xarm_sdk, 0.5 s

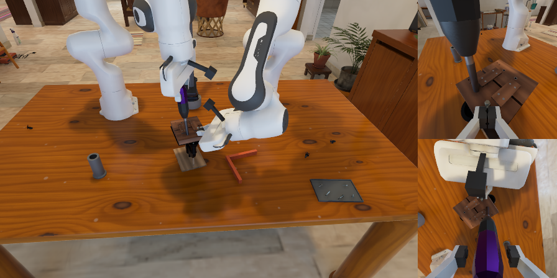R 447 -27 314, 0 6 -100, 95 -31 -2, 52. L 448 32 162, -38 -84 -38, -91 41 0, 2. Camera 1118 3 669, -78 6 -63, 7 100 1
right.set_servo_cartesian([447.2, -26.7, 313.7, -179.1, -3.3, 72.0])
right.set_gripper_position(554)
left.set_servo_cartesian([448.4, 32.0, 162.1, -179.3, -67.4, -115.2])
left.set_gripper_position(17)

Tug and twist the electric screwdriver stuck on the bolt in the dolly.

right.set_servo_cartesian([447.7, -27.6, 314.0, -177.7, -2.7, 51.2])
left.set_servo_cartesian([446.9, 32.5, 155.3, -179.9, -66.9, -114.5])
left.set_gripper_position(0)
